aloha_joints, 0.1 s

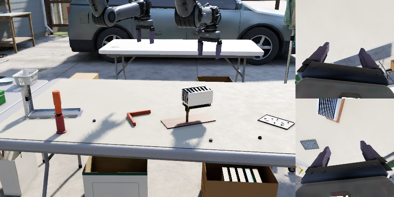R joints 30 -8 -14 60 1 -91 16, 581 -87 305, 0 0 -100, 0 100 0, 94. L joints 23 4 7 77 7 -100 -15, 557 339 340, 1 0 -100, 0 100 0, 94. Torso joints 730. Base. Camera -745 -860 642, 69 63 -36, 67 -74 -2
[0.403, 0.078, 0.130, 1.345, 0.121, -1.754, -0.269, 1.00, 0.529, -0.148, -0.250, 1.038, 0.013, -1.588, 0.277, 1.00, 0.730, 0.000, 0.000, 0.000]

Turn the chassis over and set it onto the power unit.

[0.403, 0.079, 0.127, 1.344, 0.122, -1.755, -0.268, 1.00, 0.527, -0.148, -0.249, 1.042, 0.012, -1.587, 0.277, 1.00, 0.730, 0.004, -0.013, 0.057]
